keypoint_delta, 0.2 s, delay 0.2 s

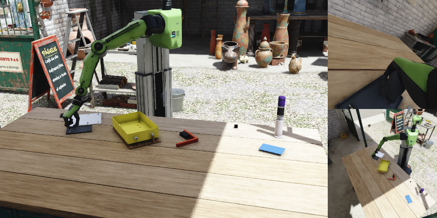R -552 807 1782, 10 99 -13, -75 -1 -67, 0, tips 18 41 105, 19 54 108, 7 44 66, -10 42 58. Base. Camera 1590, -1 37 93, 100 3 0

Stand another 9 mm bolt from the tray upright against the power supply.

R488470491526495520528501519t500502499i500498499m500500500r500500500 B500500500
